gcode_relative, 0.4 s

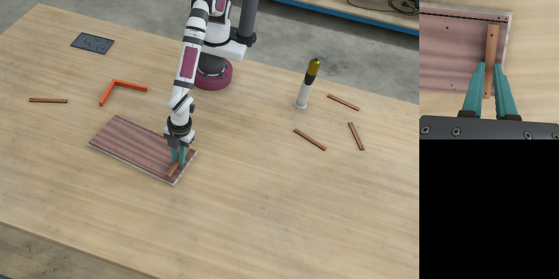R 459 43 798, -1 1 -100, 15 99 1, 14. Camera 1196 291 1781, -65 -14 -75, -31 95 9

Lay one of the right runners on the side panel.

G91 G1 X-1.7 Y2.6 Z-4.6 A0.0 B0.0 C0.0 S3.9
